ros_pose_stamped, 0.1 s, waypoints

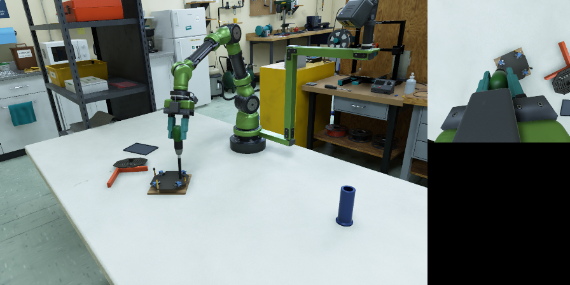R 437 99 211, 31 16 -94, 53 -85 3, 36. Camera 946 965 590, -56 -73 -38, -77 63 -6
pose: {position: {x: 0.4366, y: 0.0990, z: 0.2111}, orientation: {x: -0.945, y: -0.275, z: -0.172, w: 0.035}}
gripper: {position: 0.0360}

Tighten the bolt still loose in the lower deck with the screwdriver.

pose: {position: {x: 0.4379, y: 0.0993, z: 0.2051}, orientation: {x: -0.945, y: -0.275, z: -0.172, w: 0.035}}
gripper: {position: 0.0000}
